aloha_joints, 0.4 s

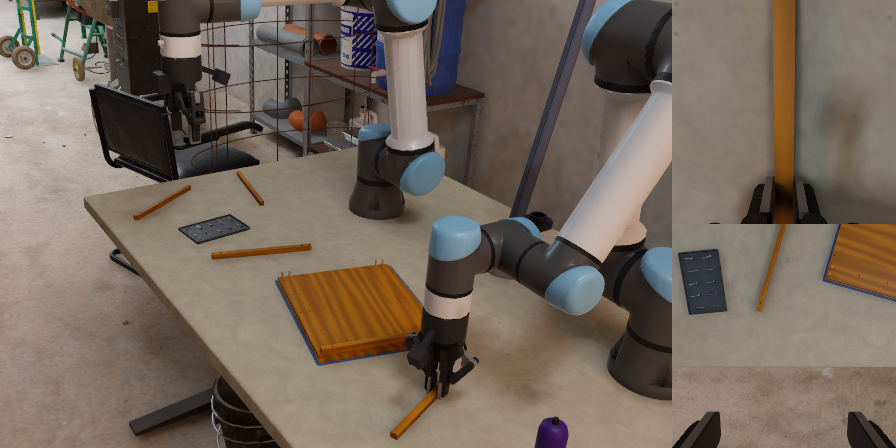R joints -2 11 80 91 90 -2, 635 -309 1094, 0 0 -100, 0 100 0, 85. L joints 3 7 136 144 90 24, 439 266 787, 0 0 -100, 35 -94 0, 12. Camera 1157 989 1547, -51 -75 -43, -83 55 4
[0.056, 0.130, 2.382, 2.511, 1.576, 0.414, 0.14, -0.042, 0.184, 1.404, 1.588, 1.571, -0.042, 1.00]

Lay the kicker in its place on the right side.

[0.056, 0.111, 2.376, 2.487, 1.576, 0.417, 0.00, -0.040, 0.166, 1.434, 1.604, 1.551, -0.022, 0.94]
